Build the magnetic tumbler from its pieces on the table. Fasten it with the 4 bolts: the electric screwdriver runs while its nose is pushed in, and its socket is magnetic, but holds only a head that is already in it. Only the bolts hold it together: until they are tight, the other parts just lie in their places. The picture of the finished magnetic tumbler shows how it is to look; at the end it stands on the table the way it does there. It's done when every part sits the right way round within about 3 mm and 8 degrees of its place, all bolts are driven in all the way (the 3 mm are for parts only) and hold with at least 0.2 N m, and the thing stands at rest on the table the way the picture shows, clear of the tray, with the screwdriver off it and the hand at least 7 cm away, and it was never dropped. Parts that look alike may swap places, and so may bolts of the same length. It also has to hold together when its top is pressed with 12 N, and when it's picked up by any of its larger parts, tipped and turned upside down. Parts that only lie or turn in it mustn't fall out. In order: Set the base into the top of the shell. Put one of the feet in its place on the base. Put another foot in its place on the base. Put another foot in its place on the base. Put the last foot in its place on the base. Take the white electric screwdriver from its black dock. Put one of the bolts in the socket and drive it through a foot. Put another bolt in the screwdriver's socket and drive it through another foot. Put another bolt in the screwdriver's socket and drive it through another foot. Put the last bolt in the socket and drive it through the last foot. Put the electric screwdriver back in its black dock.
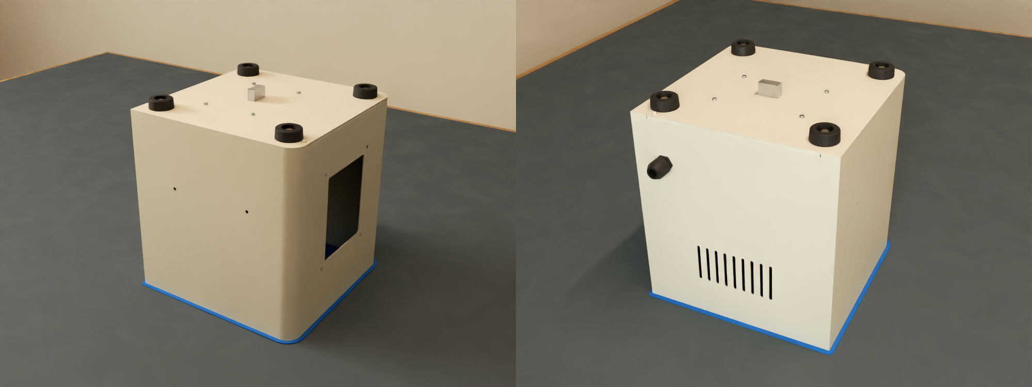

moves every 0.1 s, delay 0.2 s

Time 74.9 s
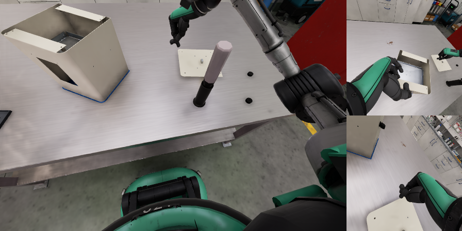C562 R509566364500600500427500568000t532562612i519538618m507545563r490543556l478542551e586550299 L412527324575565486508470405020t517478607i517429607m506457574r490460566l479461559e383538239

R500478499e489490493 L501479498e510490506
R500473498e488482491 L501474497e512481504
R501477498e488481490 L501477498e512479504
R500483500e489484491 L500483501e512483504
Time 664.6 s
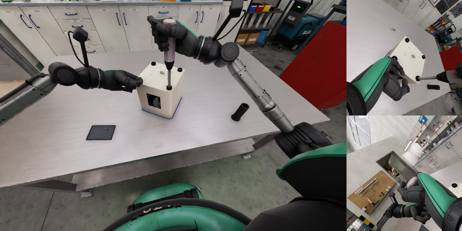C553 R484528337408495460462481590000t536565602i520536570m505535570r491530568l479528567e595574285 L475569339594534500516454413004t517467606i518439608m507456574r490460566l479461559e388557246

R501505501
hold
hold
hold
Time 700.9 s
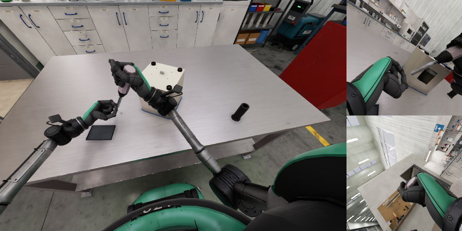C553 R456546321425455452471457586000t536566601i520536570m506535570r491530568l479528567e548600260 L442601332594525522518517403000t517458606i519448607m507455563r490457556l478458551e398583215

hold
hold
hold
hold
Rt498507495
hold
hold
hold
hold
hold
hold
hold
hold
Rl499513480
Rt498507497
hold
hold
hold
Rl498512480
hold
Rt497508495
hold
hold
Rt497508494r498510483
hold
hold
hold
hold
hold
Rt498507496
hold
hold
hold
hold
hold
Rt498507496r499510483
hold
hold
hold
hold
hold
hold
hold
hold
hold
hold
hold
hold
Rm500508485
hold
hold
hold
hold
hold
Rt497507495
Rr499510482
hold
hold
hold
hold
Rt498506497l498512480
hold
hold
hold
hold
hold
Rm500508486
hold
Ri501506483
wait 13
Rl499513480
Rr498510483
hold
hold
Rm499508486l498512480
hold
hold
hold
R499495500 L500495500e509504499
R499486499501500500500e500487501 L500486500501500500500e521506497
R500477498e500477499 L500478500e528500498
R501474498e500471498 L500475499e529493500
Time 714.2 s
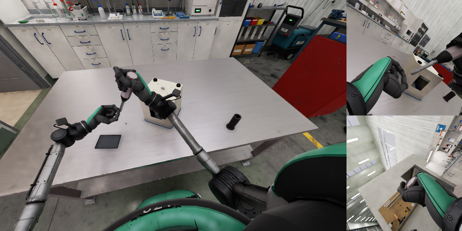C550 R454548327425455452471457586000t536565602i520536570m506535570r491530568l479528567e546600265 L441603338594527522518517403000t517458606i519448607m507455564r490457557l479459552e416596221

R501492500 L493491500496498510500i499492501m500501506r500501504l500501504
R502490500 L488493501494497515500t500505500r500500502
R504490499 L485498502492495519500m500500502r500500502l500500502
R506489500 L486505502491495522500r500500502
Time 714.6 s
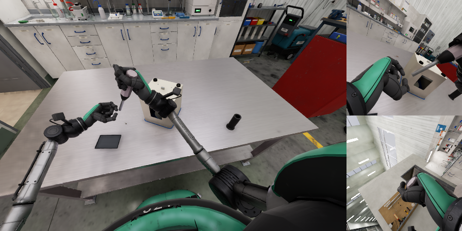C550 R455545327425455452471457586000t536565602i520536570m506535570r491530568l479528567e547600266 L436601338586545523520513403003t518466606i518440608m507457571r490459562l479460556e408592220

R508489500l498512480 L488510503491495523500m500500502r500500502
R511489501 L489513504490494524500m500500502l500500501
R513490502 L491515504490494525500r500501501l500501501e492491511
R515490503 L493516504490494525500r500501501
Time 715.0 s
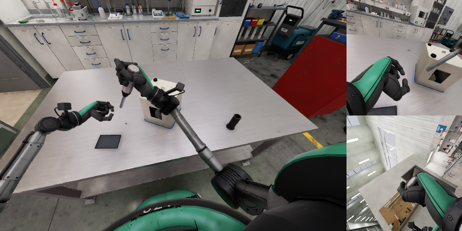C550 R458541327424455452471457586000t536565602i520536570m506535570r491530568l479528567e550600267 L430607339564574521525506403003t518466606i518439608m507457573r490459565l479460559e398584221

R517490503 L494518504490494525500
R517491503t497506497 L496518503490494525500
R517493504 L497518503490494524500r500500501
R515494503i501506483m500508486 L498519503491495523500
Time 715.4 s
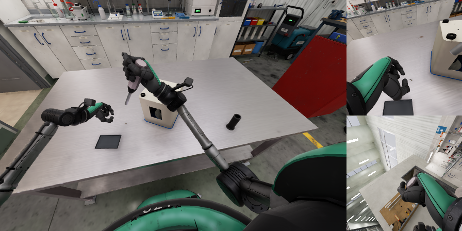C550 R465538329424455452471457586000t536565602i520536570m506535570r491530568l479528567e554600268 L427616341532594512532501405003t518467606i518439608m507457574r490460566l479461559e399584228

R513496503r498510482e510500503 L499518503492495521500
R511496502 L500515502494496517500
R509496502 L501512501495498512500
R507496501 L502507499497499507500
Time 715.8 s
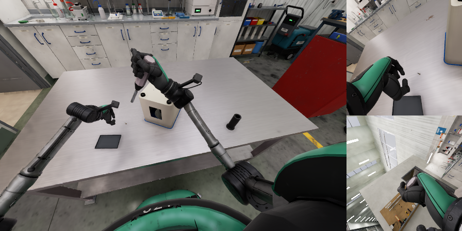C550 R470536330424455452471458586000t536565602i520536570m506535570r491530568l479528567e558599269 L425623341506600503538500407003t518467606i518439608m507457574r490460566l479461559e403585236

R506497500t498506496 L501503499498499504500
R504499500 L501502499
L500502500
hold
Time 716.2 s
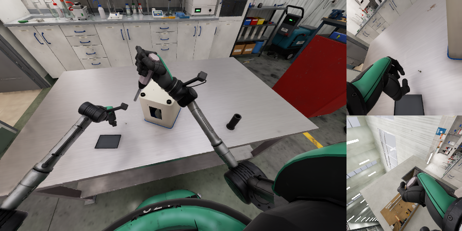C550 R473536331425455452471457586000t536565602i520536570m506535570r491530568l479528567e560599269 L425625341499600499539500408003t518467606i518439608m507457574r490460566l479461559e405586239

hold
hold
hold
hold
hold
hold
Rr499510482
hold
Rl499513480
hold
hold
hold
Rm499508486
Rl498512480
hold
hold
hold
hold
hold
Rt498507496
hold
hold
hold
Rm500508486
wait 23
R501498500l498512480
R501497499500500500500i500506482 L500497499501502500500
R500495499499500499500 L500494500501504499500
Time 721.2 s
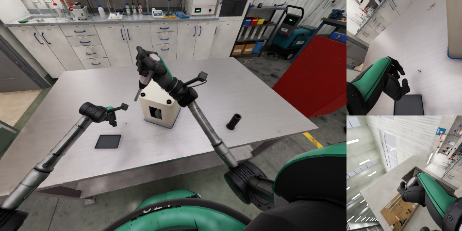C550 R473536331425455452471457586000t536565602i520536570m505535570r491530568l479528567e560599269 L425626341499600499539500408003t518467606i518439608m507457574r490460566l479461559e405586239

R499492499498499498500 L501491501501508498500
R499489500498499498500 L503489504501513498500
R499487502496499497500i501506482 L505494509501519497500
R497487505495499496500 L508502512500523496500
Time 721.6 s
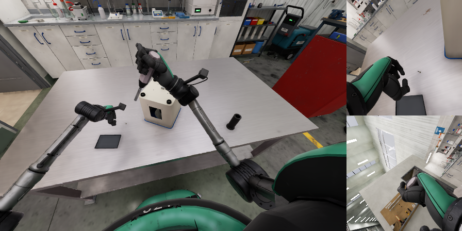C550 R473532331424455453469461587000t536565602i520536570m505535570r491530568l479528567e562598271 L426622343502600501524500403003t518467606i518439608m507457574r490460566l479461559e402584238

R493489510494499495500 L508511512500526495500
R490495514493499494500e513486521 L507517511500528494500
R490504514492498494500 L505521510500528494500
R491511512493498494500 L504522508500527495500
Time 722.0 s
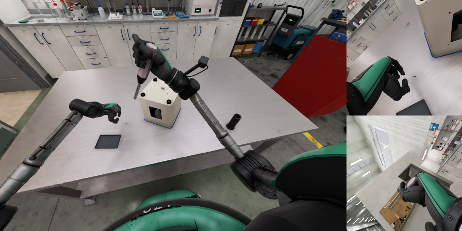C550 R470529335422456456466471589000t536565602i520536570m505535570r491530568l479528567e566594278 L429627347508600498490499401003t518467606i518439608m507457574r490460566l479461559e401581242

R493515508494499495500 L503522506499527495500
R497513504495499496500m500508485 L502521504498525495500
R499512502495499496500 L502517502499520496500
R500508501497499497500r499510483 L502513501499515498500
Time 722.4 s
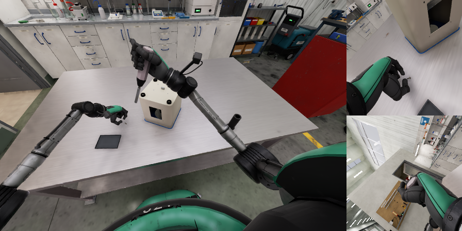C550 R467535339420457458462482591000t536565602i520536570m505535570r491530568l479528567e569592281 L430636350514599492452499412003t518467606i518439608m507457574r490460566l479461559e405579251

R500504499498500498500 L500508500499509499500
R499502499499500498500 L500504500500505499500
hold
R500500499 L500501500
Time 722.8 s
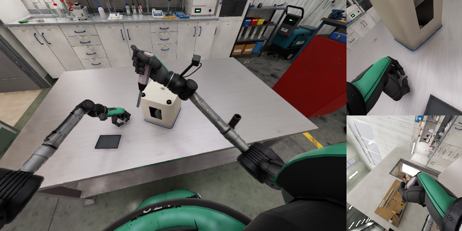C550 R467538340419458459460488591000t536565602i520536570m506535570r491530568l479528567e571591281 L431640350515598489439500421003t518467606i518439608m507457574r490460566l479461559e409578256

hold
hold
Rl499513480
hold
hold
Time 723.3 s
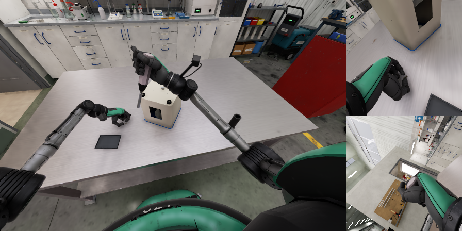C550 R467538340419458459460487591000t536565602i520536570m506535570r491530568l479528567e571591281 L431641350515598489439500421003t518467606i518439608m507457574r490460566l479461559e409578256

hold
hold
Rl498512480
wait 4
Rm500508486
Rt497507496
Rr498510483
L500500500500501500500
L501501502500502500500
L501502503500503500500
L501502501500503500500
Ri502506483 L500502500
L500502499
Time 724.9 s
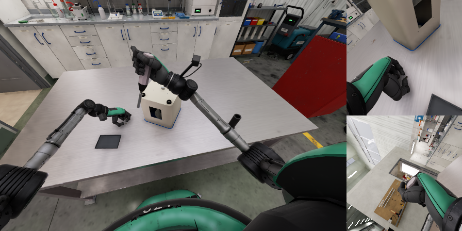C550 R467538340419458459460487591000t536565602i520536570m506535570r491530568l479528567e571591281 L431642351515598488436500423003t518467606i518439608m507457574r490460566l479461559e411578258

L500503499
L500503500
L500503500
L500502500
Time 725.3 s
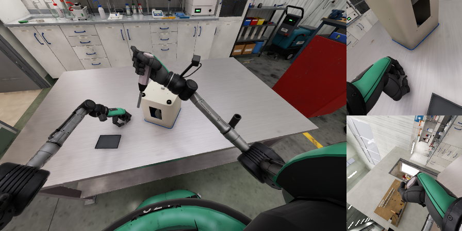C550 R467538340419458459460487591000t536565602i520537570m506535570r491530568l479528567e571591281 L431643351515598488436500423003t518467606i518439608m507457574r490460566l479461559e411578259

Rt498507495 L500499500
Ri501506482r499510482 Lt500500501
hold
Rt498507496 L500500499
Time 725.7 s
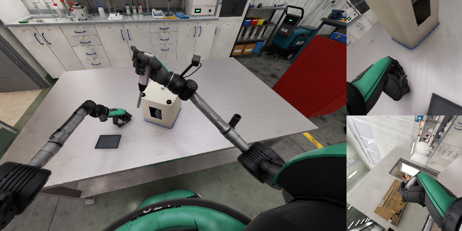C550 R467538340419458459460487591000t536565602i520536570m506535570r491530568l479528567e571591281 L431643351515598488436500423003t518467606i518439608m507457574r490460566l479461559e412578259

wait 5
L500502499
L500504499t500501500
Lt499501500
Rm499508486 Lt499502501
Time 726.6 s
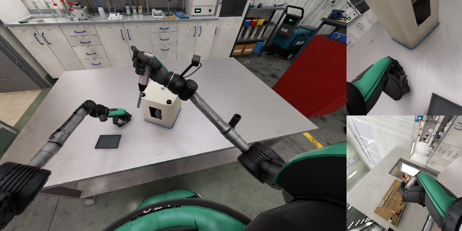C550 R467538340419458459460487591000t536565602i520536570m506535570r491530568l479528567e571591281 L431643351515598488436500423003t518466606i518439607m507457574r490460566l479461559e411578259

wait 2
Lt499501502
Lt499500502i499501501
Lt500500501
Lt500497499i500503499m500500499r500500498l500500499
Ri500506483 Lt501494497i501506497m500500497r500500497l501500497
Lt500493497i501506497
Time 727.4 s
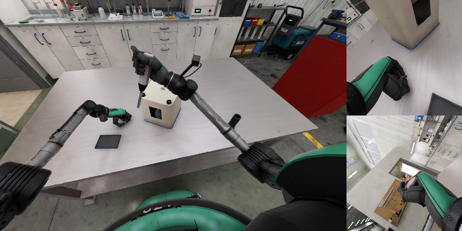C550 R467538340419458459460487591000t536565602i520536570m505535570r491530568l479528567e571591281 L431643351515598488436500423001t518465605i518441607m507457573r490460565l479461559e411578259

Lm500500497r500500497l501499497
Lt500497500i500502500m500500497r500500497
Rm500508486 Li500502500m500500497r500500497l500500498
Lt500498500i500503500m500500497r500500497l500500498
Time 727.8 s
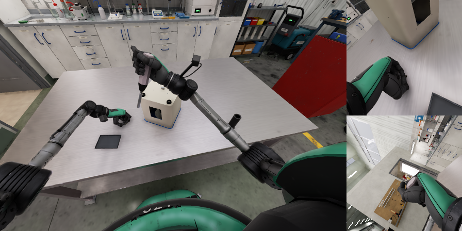C550 R467538340419458459460487591000t536565602i520537570m505535570r491530568l479528567e571591281 L431644351515598488436500423000t518460603i519446605m507457569r490460562l479460555e412578259

Lt500500501i500501501m500500497l500500498
Ri501506482 Lm500500497r500499497l500499498
Lm500499498r500499499
Lt500499500i500501500m500499500r500498499l500499500
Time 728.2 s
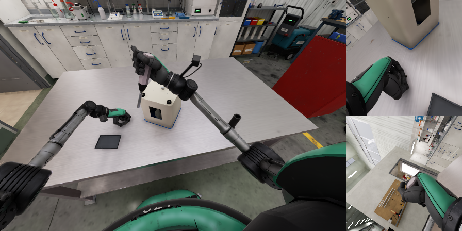C550 R467538340419458459460487591000t536565602i520536570m505535570r491530568l479528567e571591281 L431644351515598488436501423000t518460604i519446606m507457565r490459558l479460553e412578259

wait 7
Lm500500501r499501501
Ll500500501
Lm500500502
Lr500500501
hold
hold
hold
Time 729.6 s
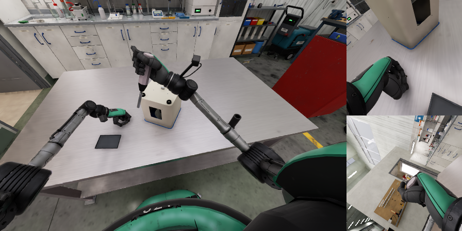C550 R467538340419458459460487591000t536565602i520537570m506535570r491530568l479528567e571591281 L431644351515598488436501423000t518460604i519446606m507456567r490458560l478459554e412578259

hold
hold
Rt497507496
hold
hold
Ri502506483
Rm500508485
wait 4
Ri501506483 Li500502500
hold
hold
hold
Lt500498500
Rt498507496
hold
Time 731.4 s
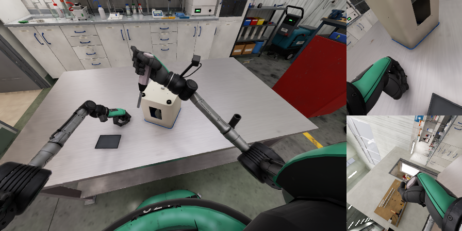C550 R467538340419458459460487591000t536565602i520537570m506535570r491530568l479528567e571591281 L431644351515598488436501423000t518460604i519446606m507456567r490458560l478459554e412578259

hold
Rm500508486
Rr499511483
hold
Rt498508495
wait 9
Ri500506482 L500502499
L500499500
L500497500
L500494500i501503499
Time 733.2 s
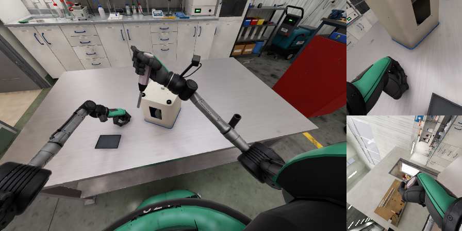C550 R467538340419458459460487591000t536565602i520537570m506535570r491530568l479528567e571591281 L431643351515598488436500423000t518460605i519446607m507456567r490458560l478459554e412578259

L500491499t501497499m500500499r500500499
L500491499i501504498m500500498r500499498l500500499
Rr498510482 L500493499m500500497l500499498
Ri501506482 L501495500m500500497r500499498
